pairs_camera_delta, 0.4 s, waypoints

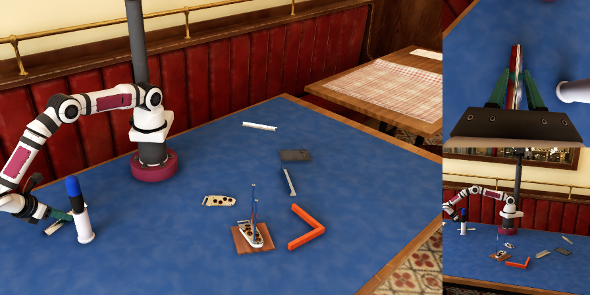R -484 208 1169, 32 32 89, 88 25 -41, 32. Camera 804, 0 -85 -52

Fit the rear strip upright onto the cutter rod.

position x=+0 y=-12 z=-9 rotation rx=+0.0 ry=-0.4 rz=-0.3 grip=-4
